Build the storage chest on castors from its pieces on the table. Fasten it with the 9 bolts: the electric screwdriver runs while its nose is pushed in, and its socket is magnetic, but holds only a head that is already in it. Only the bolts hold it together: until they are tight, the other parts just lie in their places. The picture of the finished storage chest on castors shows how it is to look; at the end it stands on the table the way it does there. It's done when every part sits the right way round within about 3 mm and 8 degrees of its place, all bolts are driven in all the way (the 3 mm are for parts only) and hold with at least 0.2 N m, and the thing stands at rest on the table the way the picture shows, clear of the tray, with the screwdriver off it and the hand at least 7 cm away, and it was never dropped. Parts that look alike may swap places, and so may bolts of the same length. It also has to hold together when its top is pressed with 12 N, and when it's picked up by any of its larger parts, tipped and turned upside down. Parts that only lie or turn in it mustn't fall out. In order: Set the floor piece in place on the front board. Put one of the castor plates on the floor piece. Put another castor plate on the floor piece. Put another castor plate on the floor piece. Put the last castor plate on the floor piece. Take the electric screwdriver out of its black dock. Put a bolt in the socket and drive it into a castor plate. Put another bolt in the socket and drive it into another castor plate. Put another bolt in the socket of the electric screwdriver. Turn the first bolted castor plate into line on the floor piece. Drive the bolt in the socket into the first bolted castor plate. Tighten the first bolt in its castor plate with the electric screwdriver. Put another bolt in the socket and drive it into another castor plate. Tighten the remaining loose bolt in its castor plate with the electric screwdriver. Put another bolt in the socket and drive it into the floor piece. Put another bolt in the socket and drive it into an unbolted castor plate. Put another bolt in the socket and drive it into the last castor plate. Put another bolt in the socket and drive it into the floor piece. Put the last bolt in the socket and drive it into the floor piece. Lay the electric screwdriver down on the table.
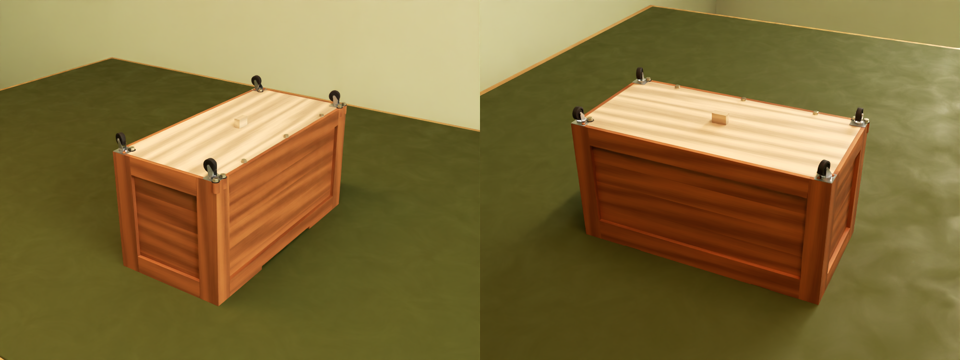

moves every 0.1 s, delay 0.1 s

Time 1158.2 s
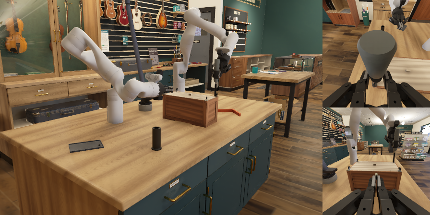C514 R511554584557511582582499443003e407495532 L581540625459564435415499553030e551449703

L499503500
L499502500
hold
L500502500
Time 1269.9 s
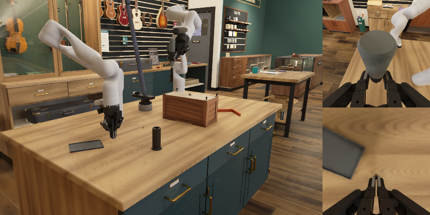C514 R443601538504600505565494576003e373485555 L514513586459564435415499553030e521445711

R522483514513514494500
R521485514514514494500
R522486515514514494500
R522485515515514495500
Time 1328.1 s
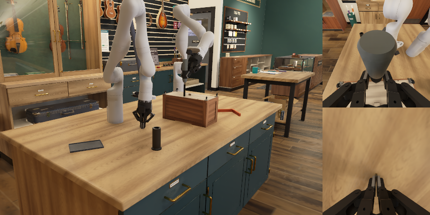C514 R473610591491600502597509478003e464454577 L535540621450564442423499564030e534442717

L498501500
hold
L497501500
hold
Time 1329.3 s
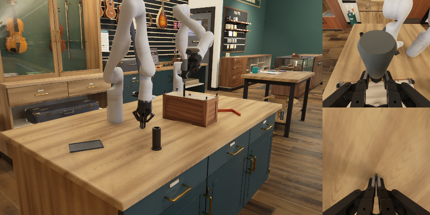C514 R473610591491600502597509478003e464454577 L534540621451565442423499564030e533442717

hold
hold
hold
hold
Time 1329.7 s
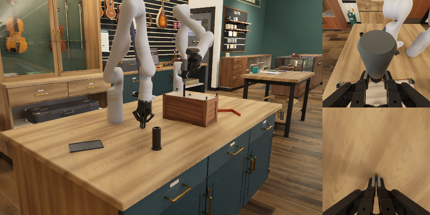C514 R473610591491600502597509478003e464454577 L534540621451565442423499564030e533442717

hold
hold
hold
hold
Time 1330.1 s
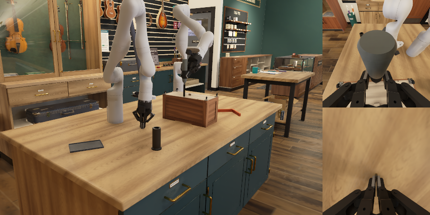C514 R473610591491600502597509478003e464454577 L534540621451565442423499564030e533442717

hold
hold
hold
hold
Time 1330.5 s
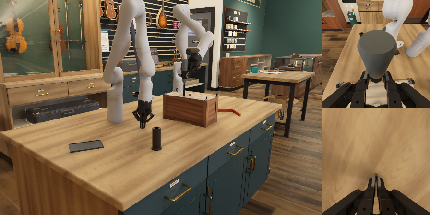C514 R473610591491600502597509478003e464454577 L534540621451565442423499564030e533442717

hold
hold
R500499500
R500494500 L499502501
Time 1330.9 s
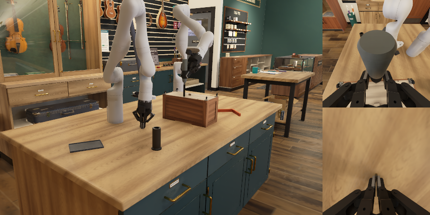C514 R472610591491600502597510478003e464454577 L534540621451565442423499564030e533442717

R502488500501500500500 L499503501
R505482499503501498500
R507478498506502496500 L499503500
R508477497508502494500
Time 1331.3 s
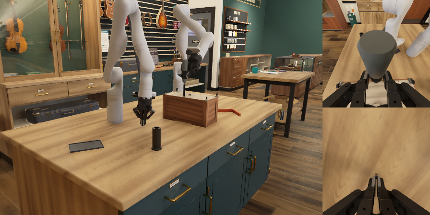C514 R474603590493600505597508477003e450450575 L534541621450564442424499564030e534442717

R509480498510503493500
R511482497511504492500 L499503500
R513482495513505491500
R515481493515505490500 L499502500
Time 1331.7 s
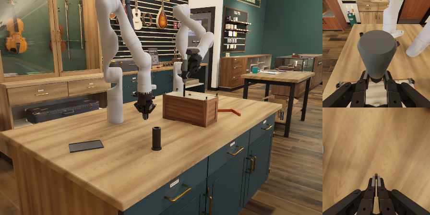C514 R478594589505598519596501473003e429451569 L534541621450564442424499564030e534442717

R516480492517505489500
R515481492518506489500
R515481493517506490500
R516481494517505490500
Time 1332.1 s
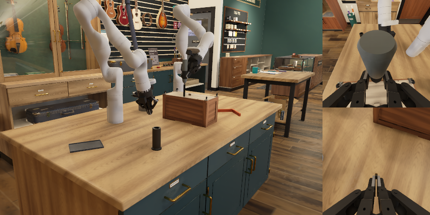C514 R484586586521589540593494465003e409462557 L534541621450564442424499564030e534442717

R516480494518505490500
R515481494518505490500 L499503500
R515481494518504491500
R515481494518504491500
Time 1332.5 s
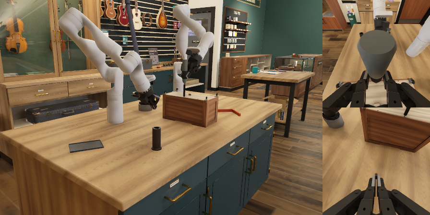C514 R491577584535573558590491457003e396477547 L534541621450564442424499564030e534442717

R515479494518504491500 L500503500
R515478494518504491500
R515478494518503491500 L500503501
R514479493518503492500
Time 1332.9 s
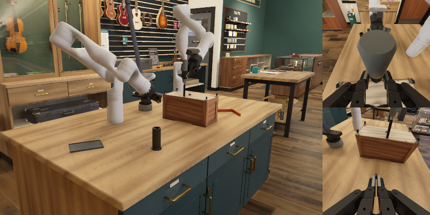C514 R496568581547552571586492450003e390494539 L534541621450564442424499564030e534442716

R515479494519503492500
R516478494519503492500
R516479496519502492500
R517480497518502492500
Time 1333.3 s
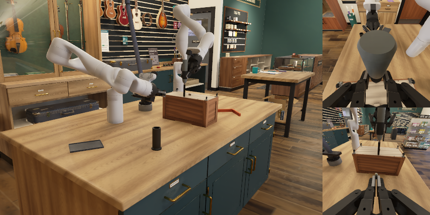C514 R503559579554527580583496445003e388510532 L534541621450564441424499564030e534442716

R517484505514501493500
R517487514509501496500
R514492517505500498500 L500501500
R510496512 L500500500
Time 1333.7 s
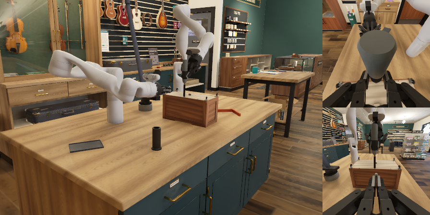C514 R509553583556511582583499444003e391519528 L534541621450564442424499564030e534442716

R506499506
R502499503
hold
hold
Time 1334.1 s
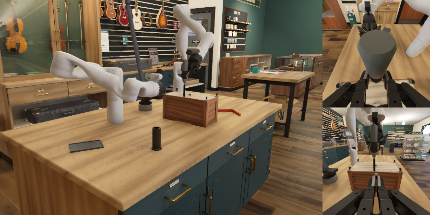C514 R511553585556511582583499444003e392520528 L534541621450564442424499565030e534442716

hold
hold
hold
hold
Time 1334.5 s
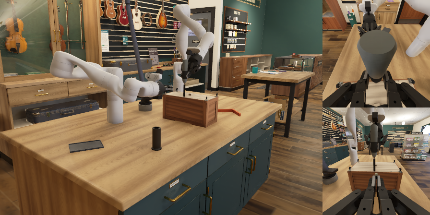C514 R511553585556511582583499444003e392520528 L534541621450564442424499565030e534442716

hold
hold
hold
hold
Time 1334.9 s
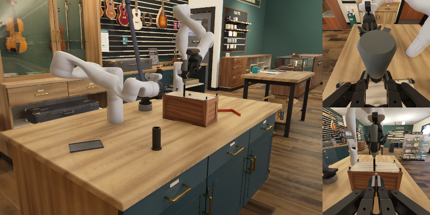C514 R511553585556511582583499444003e392520528 L534541621450564442424499565030e534442716

hold
hold
hold
hold
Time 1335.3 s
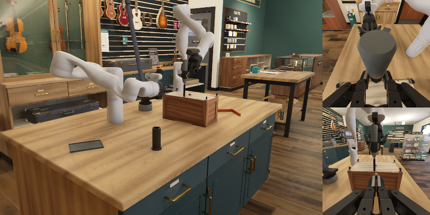C514 R511553585556511582583499444003e392520528 L534541621450564442424499565030e534442716

hold
hold
hold
hold
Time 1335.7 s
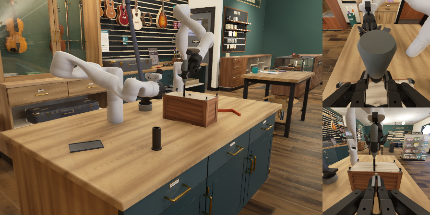C514 R511553585556511582583499444003e392520528 L534541621450564442424499565030e534442716

hold
hold
hold
L500502500
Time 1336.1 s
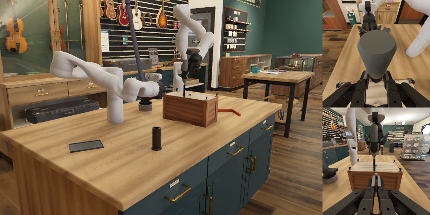C514 R511553585556511582583499444003e392520528 L534541621450564442424499565030e534442716

hold
L500503500
hold
hold
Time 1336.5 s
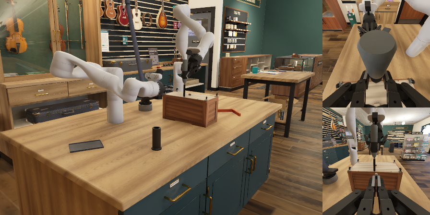C514 R511553585556511582583499444003e392520528 L534541621450564442424499565030e534442716

hold
hold
hold
hold
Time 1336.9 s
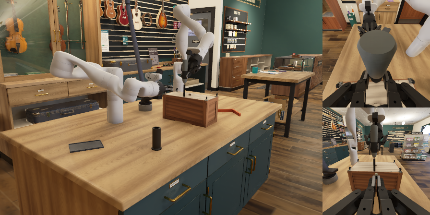C514 R511553585556511582583499444003e392520528 L534541621450564442424499565030e534442716

L500503500
hold
hold
hold
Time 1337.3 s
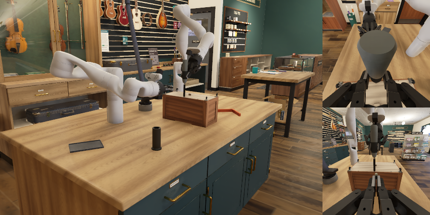C514 R511553585556511582583499444003e392520528 L534541621450564442424499565030e534442716

L499503500
hold
L499504500
hold
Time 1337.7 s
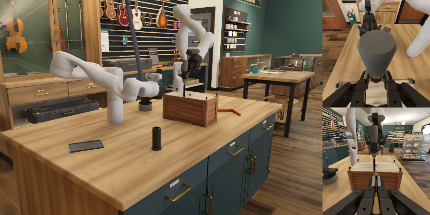C514 R511553585556511582583499444003e392520528 L534541621450564442424499564030e534442716

hold
L500503500
hold
hold
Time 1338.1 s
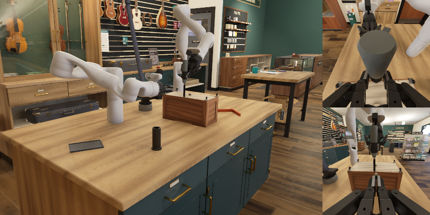C514 R511553585556511582583499444003e392520528 L534541621450564442424499564030e534442716

L500503500
hold
hold
hold
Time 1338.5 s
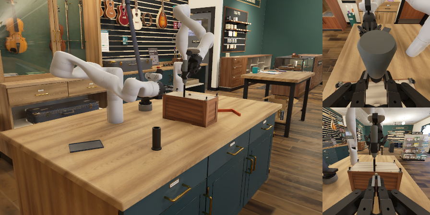C514 R511553585556511582583499444003e392520528 L534541621450564442424499564030e534442716

hold
L499503500
L499504500
hold
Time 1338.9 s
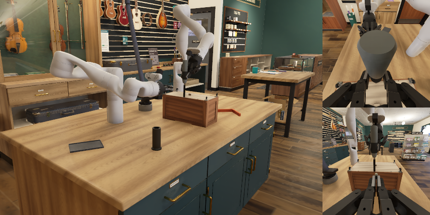C514 R511553585556511582583499444003e392520528 L534542621450564442424499564030e534442716

hold
L500504500
hold
L500504501
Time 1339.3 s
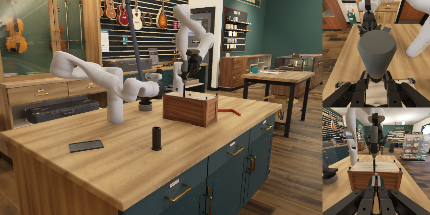C514 R511553585556511582583499444003e392520528 L534542621450564442424499564030e534442716

hold
hold
L500503499
hold
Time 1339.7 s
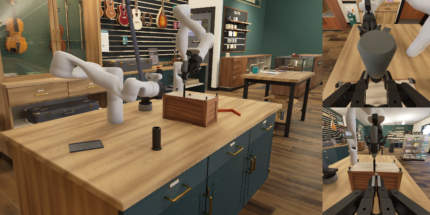C514 R511553585556511582583499444003e392520528 L534542621450564442424499564030e534442716

L499504500
hold
hold
hold
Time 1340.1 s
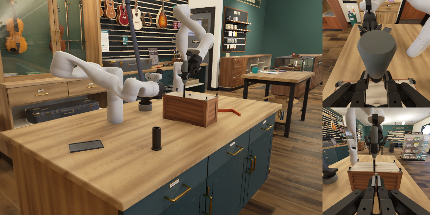C514 R511553585556511582583499444003e392520528 L534542621450564442423499564030e534442716

hold
hold
L499502500
L499501500
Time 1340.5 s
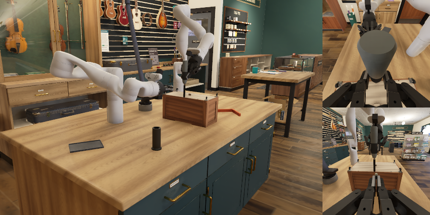C514 R511553585556511582583499444003e392520528 L534542621450564442423499564030e534442716

L499500500
L500500500
hold
hold
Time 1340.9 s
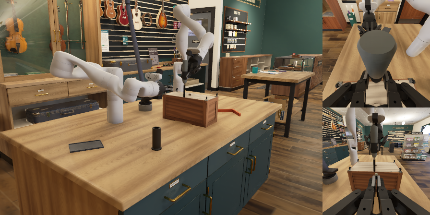C514 R511553585556511582583499444003e392520528 L534541621450564442424499564030e534442716

hold
hold
hold
hold
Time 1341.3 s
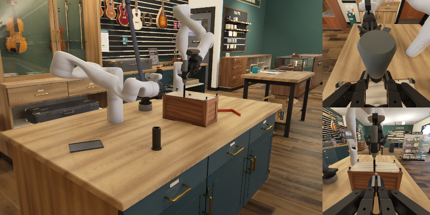C514 R511553585556511582583499444003e392520528 L534541621450564442424499564030e534442716

hold
hold
hold
hold
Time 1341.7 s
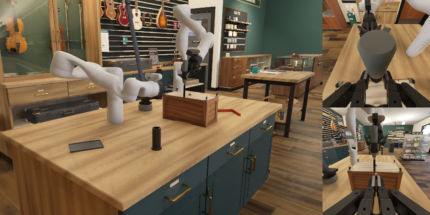C514 R511553585556511582583499444003e392520528 L534541621450564442424499564030e534442716

hold
hold
hold
hold
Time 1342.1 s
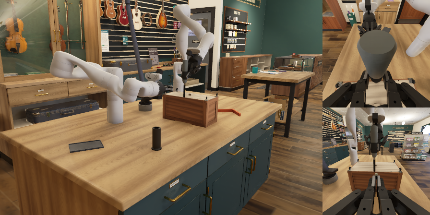C514 R511553585556511582583499444003e392520528 L534541621450564442424499564030e534442716

hold
hold
hold
hold
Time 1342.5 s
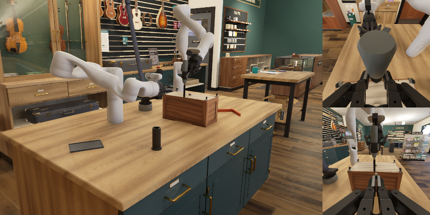C514 R511553585556511582583499444003e392520528 L534541621450564442424499564030e534442716

hold
hold
hold
hold
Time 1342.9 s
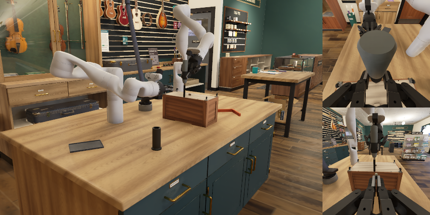C514 R511553585556511582583499444003e392520528 L534541621450564442424499564030e534442716

L502501498502500502500
L505500495504500505500e501507481
L508501492507500508500
L510501489509500510500
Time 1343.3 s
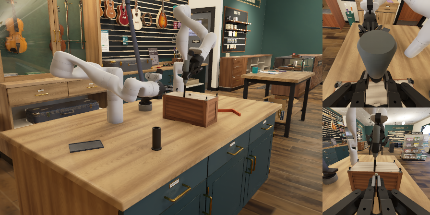C514 R511553585556511582583499444003e392520528 L537542619445564446424489564030e535445709

L512502489510500512500
L513504490510499513500
L512504491509499512500
L510504491509500510500
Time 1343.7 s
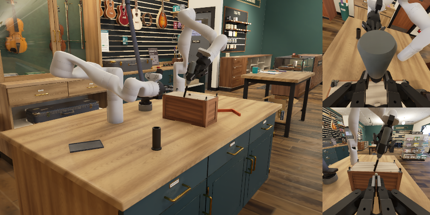C514 R511553585556511582583499444003e392519528 L542543614433560455428466561030e543454693

L506498495506500506500
L502490499
L499476500
L497464497500500499500
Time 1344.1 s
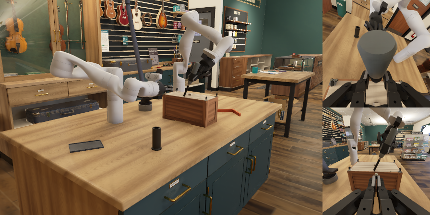C514 R511553585556511582583499444003e392520528 L544540613430558458430459559030e546455692

L488461489497498496500
L477463481494497493500e473483525
L469468475493497490500
L469473471492496489500
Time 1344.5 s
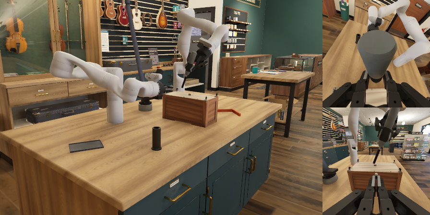C514 R511553585556511582583499444003e392520528 L536526606437562453425469559030e537449701

L468475469492495489500
L467477469492495489500
L468476472491495489500
L471478475492496490500
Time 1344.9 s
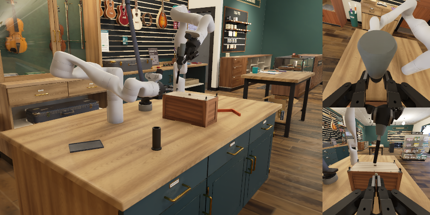C514 R511553585556511582583499444003e392520528 L523516594450565442418487556030e527445709

L476482479493496492500
L481487483495497494500
L489495490497498496500e489500502
L496503496
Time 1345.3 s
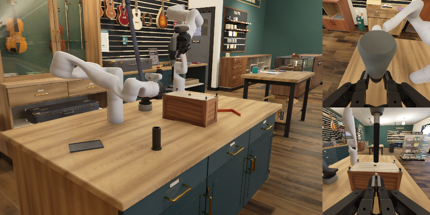C514 R511553585556511582583499444003e392520528 L514511587459565436415499553030e521444712

L500506499
hold
hold
hold
hold
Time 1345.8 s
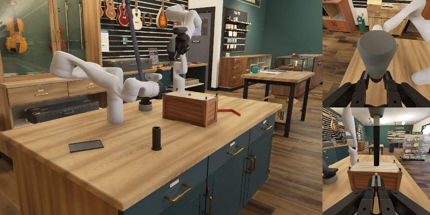C514 R511553585556511582583499444003e392520528 L514513587459565436415499553030e520445712

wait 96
L500503499
L499508499
L499511499
L499510499499500500500
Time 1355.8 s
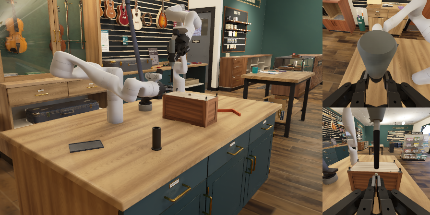C514 R511553585556511582583499444003e392520528 L514516586459565436415499553030e520445711

L500506499
L500505500
hold
hold
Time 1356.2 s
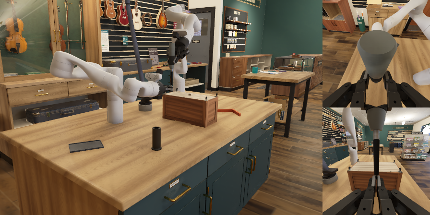C514 R511553585556511582583499444003e392520528 L514518586459564435415499553030e520445710

hold
hold
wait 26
L500500501
hold
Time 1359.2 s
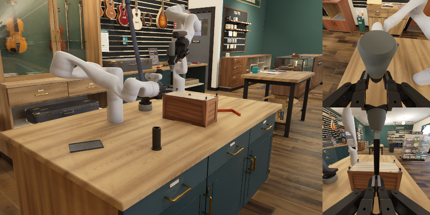C514 R511553585556511582583499444003e392520528 L514518586459564435415500553030e520445710

L499500501
L499500501
hold
L499500501
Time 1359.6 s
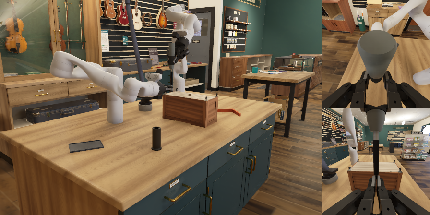C514 R511553585556511582583499444003e392520528 L514518586459564435415500553030e520445711

hold
hold
L500500501
hold
hold
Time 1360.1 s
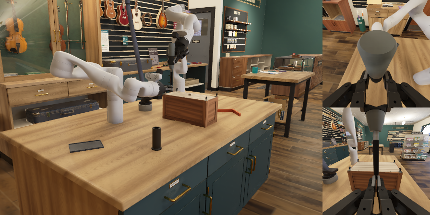C514 R511553585556511582583499444003e392520528 L513518586459564435415500553030e520445711

hold
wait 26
L500501500
hold
hold
